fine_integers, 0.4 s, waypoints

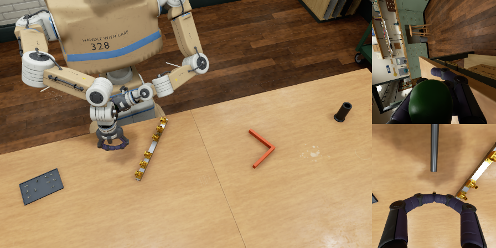R 466 -139 94, 0 1 -100, 26 97 0, 0, tips 0 -7 129, 0 6 130. L 247 -153 68, -22 -88 -42, 9 41 -91, 0, tips 0 1 140, 0 19 72. Base. Camera 1150 -151 1131, -54 24 -81, 40 92 1
46637,-13936,9438,-4146,-31108,-75,0,0,-651,12937,0,641,13018,24722,-15320,6820,-3034,-25201,16042,0,0,150,13991,0,1898,7176,0,0,0

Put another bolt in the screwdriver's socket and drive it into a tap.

46656,-13994,9432,-4159,-31102,-85,0,0,-464,12865,0,207,12748,27654,-16055,6888,-3068,-25284,15984,0,0,-428,13783,-100,-1105,2072,-1,-21,0
